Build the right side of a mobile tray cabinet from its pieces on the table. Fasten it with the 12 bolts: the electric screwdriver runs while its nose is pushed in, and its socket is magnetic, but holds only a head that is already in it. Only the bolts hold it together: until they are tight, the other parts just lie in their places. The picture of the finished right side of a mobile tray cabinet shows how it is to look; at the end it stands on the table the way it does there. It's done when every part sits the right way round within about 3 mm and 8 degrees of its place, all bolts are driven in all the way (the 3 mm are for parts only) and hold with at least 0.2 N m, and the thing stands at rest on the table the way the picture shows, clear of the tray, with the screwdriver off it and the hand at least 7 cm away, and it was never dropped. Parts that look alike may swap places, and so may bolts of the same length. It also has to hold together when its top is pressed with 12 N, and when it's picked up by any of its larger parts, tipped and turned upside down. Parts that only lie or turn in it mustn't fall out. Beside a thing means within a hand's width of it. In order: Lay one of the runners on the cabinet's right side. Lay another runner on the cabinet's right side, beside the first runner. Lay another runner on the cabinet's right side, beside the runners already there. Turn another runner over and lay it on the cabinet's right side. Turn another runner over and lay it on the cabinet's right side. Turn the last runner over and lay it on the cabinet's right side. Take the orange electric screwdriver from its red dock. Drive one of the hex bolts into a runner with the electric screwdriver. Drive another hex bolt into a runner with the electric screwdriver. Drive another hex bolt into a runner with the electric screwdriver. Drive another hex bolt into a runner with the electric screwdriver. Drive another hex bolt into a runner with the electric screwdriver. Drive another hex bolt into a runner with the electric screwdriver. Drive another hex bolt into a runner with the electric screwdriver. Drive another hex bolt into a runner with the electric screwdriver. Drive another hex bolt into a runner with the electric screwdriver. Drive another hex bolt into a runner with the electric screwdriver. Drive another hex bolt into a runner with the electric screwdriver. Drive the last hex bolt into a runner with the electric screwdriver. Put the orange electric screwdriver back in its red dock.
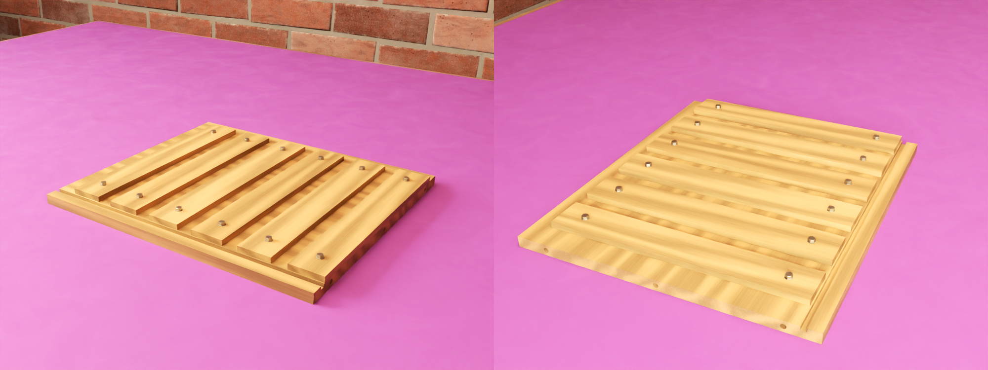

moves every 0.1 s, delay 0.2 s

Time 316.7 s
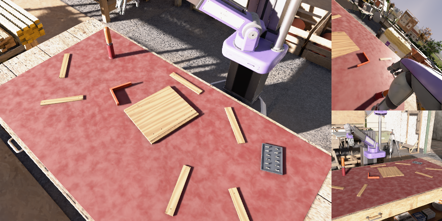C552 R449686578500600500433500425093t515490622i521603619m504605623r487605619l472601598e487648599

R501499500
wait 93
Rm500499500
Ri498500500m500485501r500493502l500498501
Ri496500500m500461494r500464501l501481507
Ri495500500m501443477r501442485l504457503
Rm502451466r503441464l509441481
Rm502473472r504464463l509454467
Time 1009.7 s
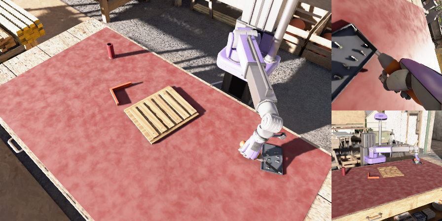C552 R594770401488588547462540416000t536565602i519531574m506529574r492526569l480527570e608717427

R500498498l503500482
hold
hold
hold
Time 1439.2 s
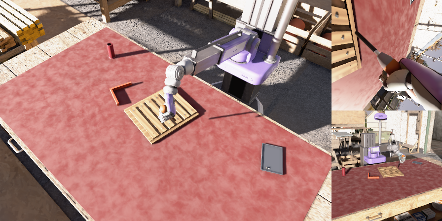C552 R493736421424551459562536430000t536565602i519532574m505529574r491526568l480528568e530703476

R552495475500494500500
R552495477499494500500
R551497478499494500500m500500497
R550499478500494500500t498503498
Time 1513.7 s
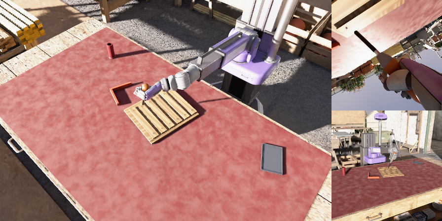C552 R458716462410486541458544421000t536565602i519532573m506529574r492526568l480528567e531712481

R479489551496513498500
R478491551496514499500l502500485
R477492550495514499500m499500498
R478492551495514499500
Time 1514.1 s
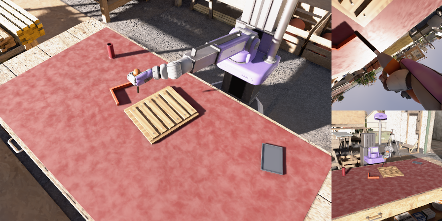C552 R450712482418490557445541427000t536565602i519532573m506529574r492526568l480528567e523707490

R481492551495514499500
R483492552495514500500m500500498
R484491554495514500500
R483491554495513500500
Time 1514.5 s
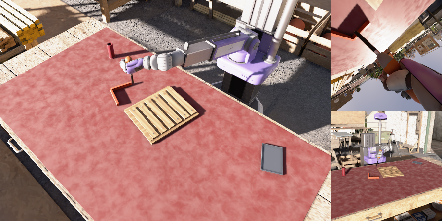C552 R442710500428494570434537435000t536565602i519532573m505529574r492526568l480527567e516705497

R483490555495514500500m501500498
R483491554494514501500t498502499
R485491553494514501500
R486491554495514501500
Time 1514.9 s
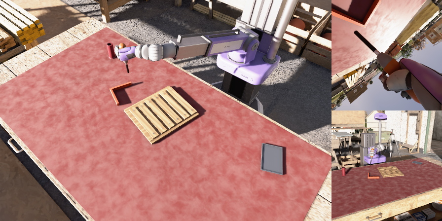C552 R436707522442499582423533446000t536565602i519532573m506529574r492526568l480527567e506701507

R488492554495514501500
R488493554495515501500
R489494553495515501500
R489496552495515502500
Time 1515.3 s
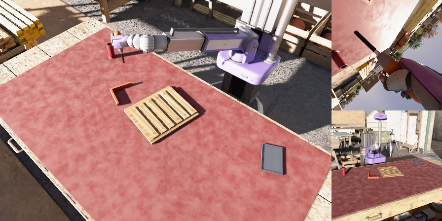C552 R430704543459504591413528460000t536565602i519532573m506529574r492526568l480527567e497698518

R491500550495514502500
R494504543495512502500m500499498
R496506529497508501500l503501485
R498506516498505501500
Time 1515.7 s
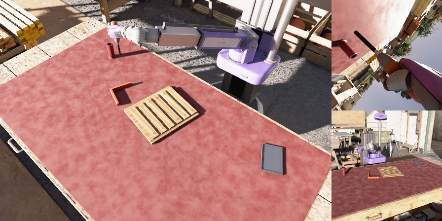C552 R427704564477509597406524476000t536565602i519532573m506529574r492526568l480527567e486696529

R500503506
Rt498503499
hold
Rm499500497
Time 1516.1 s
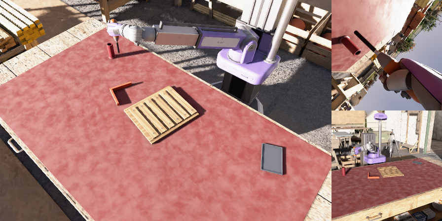C552 R426707570483511598404523481000t536565602i519532573m506529574r492526568l480528567e483698534

R500499500499500500500
Rl502500485
hold
Rm500500498
hold
hold
Ri501498494r499500492
Rm501500498
hold
hold
Rr500500492
Ri501499493
hold
Rt498503498
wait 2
R501498502r501500492
R499498504l503501485
R495498509
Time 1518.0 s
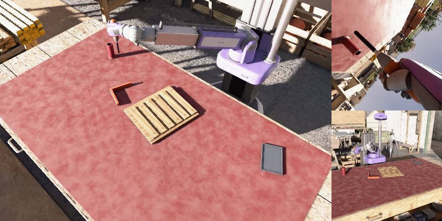C552 R426707570483511598404523481000t536565602i519531574m506529574r492526568l480527567e482698534

R491499515m499500497
R488499522
R485500528
R483500533r500500492
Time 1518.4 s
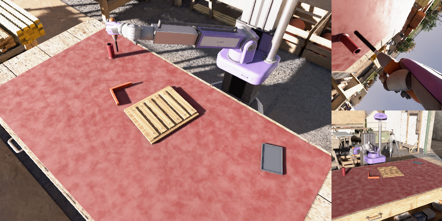C552 R423707574483511598404523481000t536565602i519531574m505529574r492526568l480528567e480698537

R481500534i501500493
R481499534l502500485
R481500533m501500498
R483503531499499501500
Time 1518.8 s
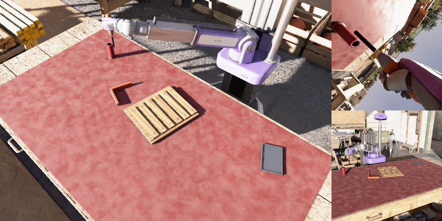C552 R414707588484511598404523482000t536565602i519532573m505529574r492526568l480528567e472698550

R485509527r499500492
R490516520
R495523511
R500528505499500500500
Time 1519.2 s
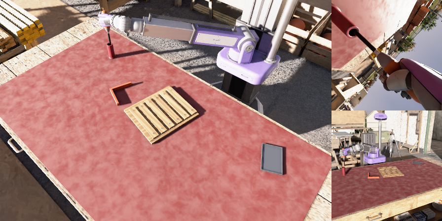C552 R408710598483511598404522481000t536565602i519532573m506529574r491526568l480527567e467700557

R502529500i501499493m500499498
R503529498
R502525498
R501520499r500500492
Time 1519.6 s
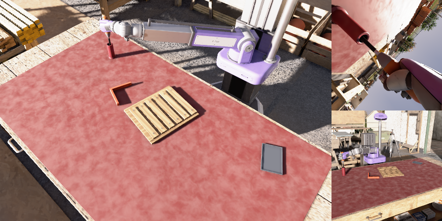C552 R407722599483511598404522481000t536565602i519532573m506529574r491526568l480527567e466709560

R500513500
R500507501
hold
R501499501
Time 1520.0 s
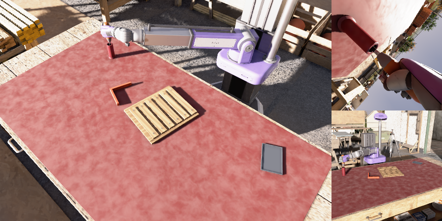C552 R407730599483511598404522481000t536565602i519532573m506529574r491526568l480527567e466717559

hold
Rr501500492
Rm499500497l503501486
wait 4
Rr500500492l502501486
Rm501500498
hold
Rr499500492
hold
hold
R501500499
R502503499i500499493
R502504499l502500486
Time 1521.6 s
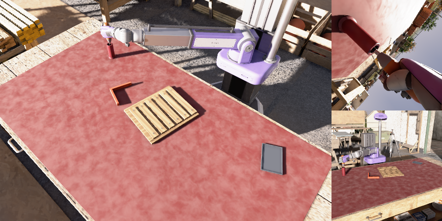C552 R407730599483511598404522481000t536565602i519532573m506529574r491526568l480528567e466718560

R502504500
R501504500
R501505500
R501505500r500500492
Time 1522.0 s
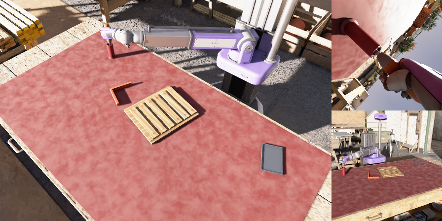C552 R408732599483511598404522481000t536565602i519532573m506529574r491526568l480527567e467719559

R501504499i501499493
R501503499
R501503500
R501504501r501500492
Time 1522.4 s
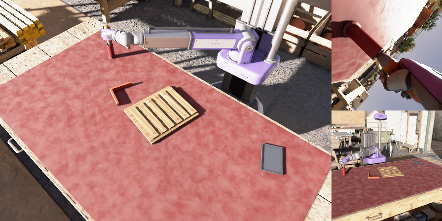C552 R407735599483511598404522481000t536565602i519532573m506529574r491526568l480527567e466722559

R501498500
Rm499500497
hold
hold
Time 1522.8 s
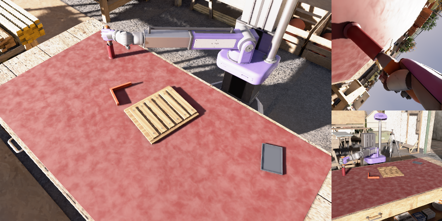C552 R408735599483512598404522481000t536565602i519532573m505529574r492526568l480528567e466722559

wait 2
Rm501500498
Rr500500492
Rl503501485
hold
R500498500
R499498500r499500493
hold
R500500501i502499494l502500485
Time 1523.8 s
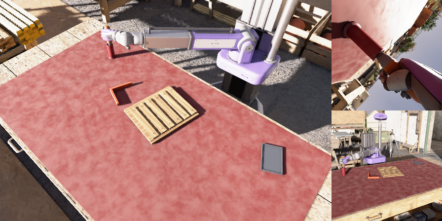C552 R407735599483512598404522481000t536565602i519532573m506529574r492526568l480528567e466722559

R501501501
R501503501
R501498500
hold
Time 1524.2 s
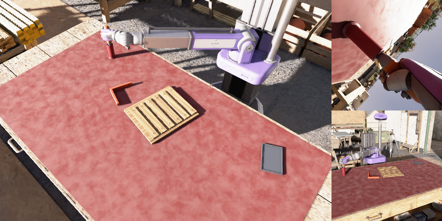C552 R407735599483512598404522481000t536565602i519531574m506529574r491526568l480527567e466722559

Ri501499493
Rr500500492
hold
hold
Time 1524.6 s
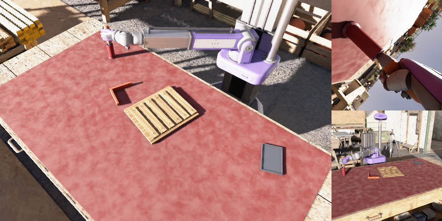C552 R407735599483512598404522481000t536565602i519531574m506529574r491526568l480527567e466722559

Rm499499498r501500492
Ri500499493
hold
R501498501
R501498500
Rm501500497
R502499499
R502501500r500500492
R501503500
R501498500
hold
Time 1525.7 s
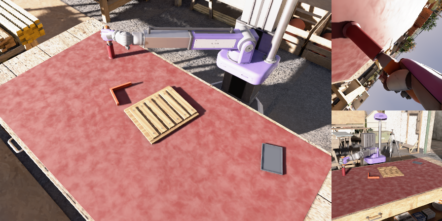C552 R407735599483512598404522481000t536565602i519531573m506529574r492526568l480527567e466722559

hold
Rr499500492
Ri501499493
Rm500500498
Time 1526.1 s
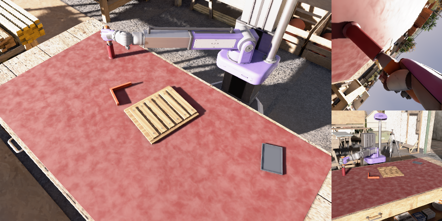C552 R407735599483512598404522481000t536565602i519531573m506529574r492526568l480527567e466722559

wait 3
Rr500500493
R500498500
R499497500
R499499499
R501501499l503501486
R501502500r501500492
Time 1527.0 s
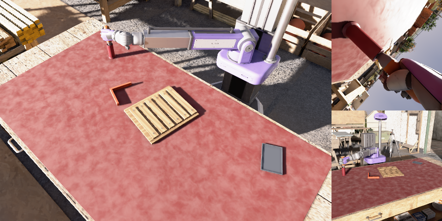C552 R407735599483511598404522481000t536565602i519531574m506529574r491526568l480527567e466722559

R501498500
hold
Rl502501486
hold
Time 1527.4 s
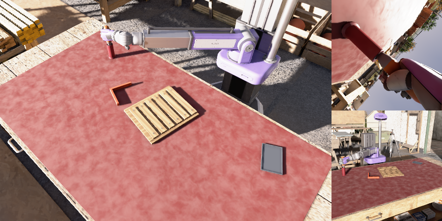C552 R407735599483512598404522481000t536565602i519531574m506529574r492526568l480528567e465722559

Ri502499494
hold
Rr500500492
hold
Ri501499493
Rr499500492
hold
R500498501
hold
R500500501
R501501500i500499493
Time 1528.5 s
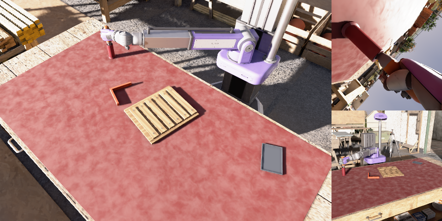C552 R406735599483511598404522481000t536565602i519531574m506529574r491526568l480528567e466722559

R501502500
R501498500
Rr500500492
hold
Rr501500492l502500485
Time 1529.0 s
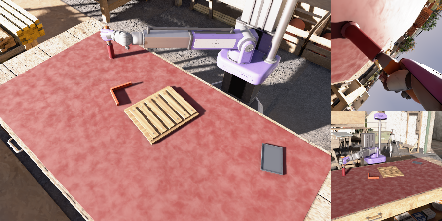C552 R406735599483512598404522481000t536565602i519531574m506529574r491526568l480528567e465722559

Rm499500497
hold
hold
Rm500500497
hold
Ri501499493
Rm501500497r500500492
hold
hold
hold
Rm500500498
Rl503501485
Rr499500492
hold
hold
hold
hold
Rl502500485
Rr500500492
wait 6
Rr501500492
Rm500499498
hold
hold
hold
Rr500500492
Rl503501485
hold
Ri502499493m500500497
hold
hold
Ri501499493r499500492
Rt499503498l502500485
hold
hold
hold
Rt498503499
Rl502501486
Ri500499493m500500498
Rr500500492
hold
hold
hold
hold
hold
Rt498503498r501500492
hold
hold
hold
hold
Rr500500492
Rl502501485
hold
hold
Rt497503499
hold
Rr499500492
hold
Ri501499493
hold
hold
hold
hold
Rr500500492
hold
Rt499503498
hold
hold
Ri502499493r501500492
Rt498503499
Rl503501485
hold
hold
Ri501499493r500500492
hold
Rl502500485
hold
Rr499500492
Ri500500493m501500497
R501498502
R502498503
R502497504t498503498m500500497
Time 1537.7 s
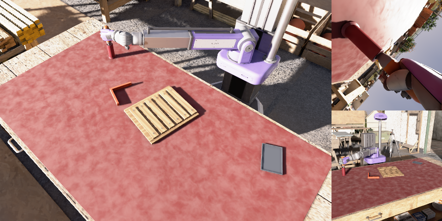C552 R406735599483512598404522481000t536565602i519532573m506529574r491526568l480527567e465722559

R502498503
R501500501i501499493
R501502500
R500502499
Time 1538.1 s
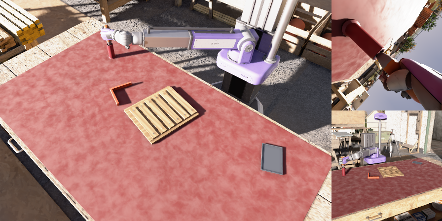C552 R407735600483511598404522481000t536565602i519532573m506529574r491526568l480527567e466722560

R501502500r500501492
R501502500
R501502500m499500498
R501502500
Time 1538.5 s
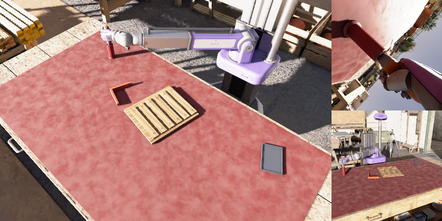C552 R406736600483511598404522481000t536565602i519532573m506529574r491526568l480527567e465723560

R501502500
R502502501
R501498500r501500492
hold
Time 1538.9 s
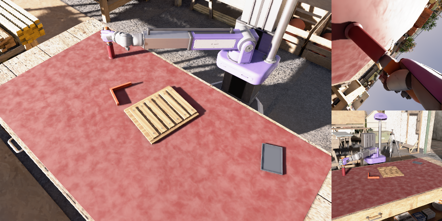C552 R407737600483512598404522481000t536565602i519532573m505529574r491526568l480527567e466724560

Rm501500497
Rr500500492
hold
hold
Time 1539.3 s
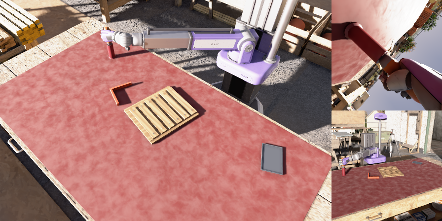C552 R407737600483512598404522481000t536565602i519532573m506529574r492526568l480528567e466724560

Rm500499498
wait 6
Rr499500492
hold
Rm500500497
Rt498502499i501498494
Rr500500492
hold
hold
hold
Ri501499493l502501486
hold
hold
hold
hold
Rr501500492
hold
Rt498503498
hold
hold
Rm500500498
Rr500500492
Ri501500493
hold
Rt499503499
hold
Rr499499492l503501485
hold
hold
Rr500500492
Rl502500485
hold
hold
hold
Ri501499493
hold
hold
hold
R501499501500500500500t498500500i499500500m500500499r500501500l502501499
Rt498497503i500500506m500500502r500501500
Rt499484512i501508528m500506518r500500508l501501501
Rt491460520i504539545m499530540r498509530l500503513
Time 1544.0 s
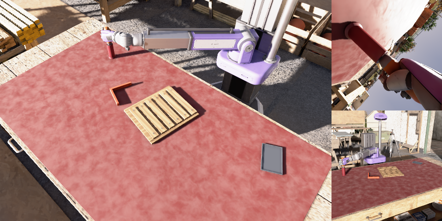C552 R407737600483511598404522481000t536563603i519532576m506529575r492527571l480528570e465724560

Rt484440517i504563538m499560544r495546549l494528532
Rt482447508i502556517m499561527r496568540l491559530
Rt489466500i499536499m499541508r498565516l492560514
R501499500t493483497m500517500r500531501l496543496
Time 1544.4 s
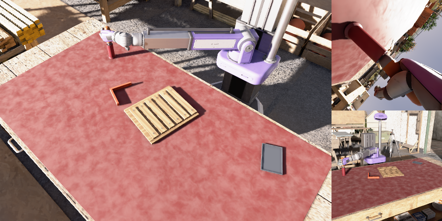C552 R407737600483512598404522481045t525515625i523580622m504572621r489553615l476544597e465724560

Rm500511499r501514497l501520493
Rr500507498
Rl501503498
hold
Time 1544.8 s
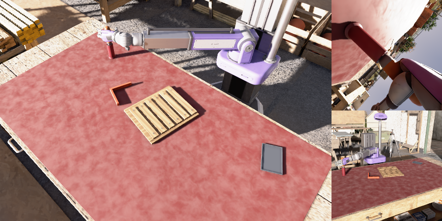C552 R407737600483512598404522481093t515491622i522603619m504603623r488602621l471599600e465724560

hold
R501499500r500501500
R502499498
R502498494
R503498488
R504497483
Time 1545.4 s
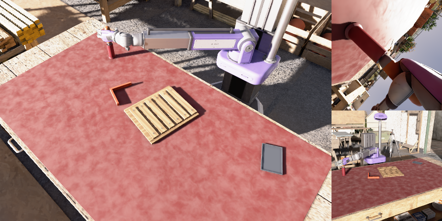C552 R407737599483512598404522481093t515490622i522603619m504605623r487606619l472601599e466724560

R504496478
R504496476
R504496475
R504496475
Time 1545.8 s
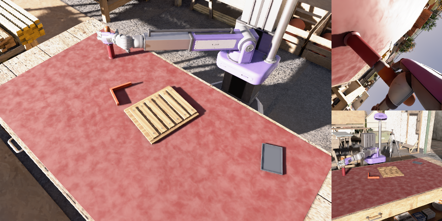C552 R408736592483512598404522481093t515490622i522603619m504605623r487607619l472601599e467723555

R505495474
R506495474
R507495472
R506495472
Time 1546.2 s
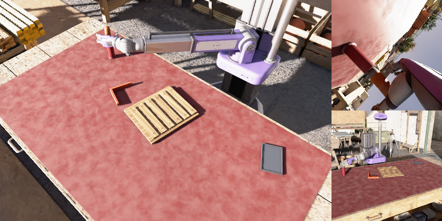C552 R410735581483512598404522481093t515490622i522603619m504605623r487607619l472601599e468722544

R505495472
R505496478
R504498484
R503499491
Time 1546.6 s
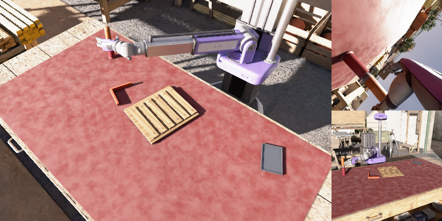C552 R412733571483512598404522481093t515490622i522603619m504605623r487607619l472601599e470721536

hold
hold
hold
hold
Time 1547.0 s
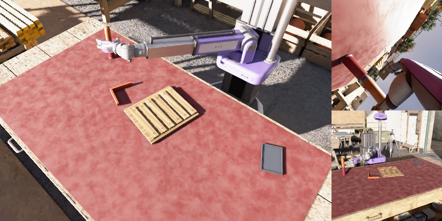C552 R413733568483512598404522481093t515490622i522603619m504605623r487607619l472601599e471721532

hold
hold
hold
hold
